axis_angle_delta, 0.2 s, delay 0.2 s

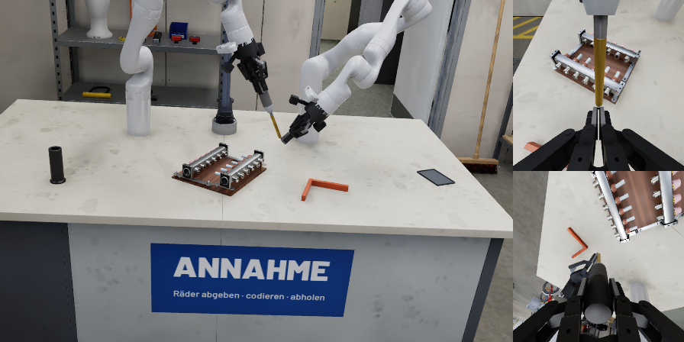R 403 100 1076, 1 42 -91, -83 -51 -25, 31. L 404 207 906, 0 -67 -74, -100 0 0, 2. Camera 2093 -18 1566, -90 7 -42, 4 100 7

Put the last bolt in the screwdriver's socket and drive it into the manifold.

right position: 0.0 0.1 -0.1; rotation: 0.01 -0.41 0.91 14.1; gripper: 0.1
left position: 0.0 0.0 0.1; rotation: -0.69 -0.10 0.72 0.2; gripper: 0.0
